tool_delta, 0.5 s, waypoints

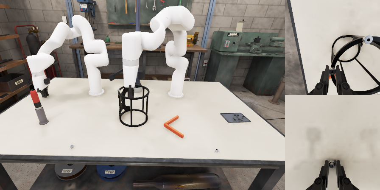R -725 526 984, 1 100 0, 1 0 100, 18. L -50 339 666, 0 100 0, 0 0 100, 15. Camera 559, 1 46 89, 100 -3 0

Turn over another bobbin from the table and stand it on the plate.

R500500500500500500482 L500500500500500500485
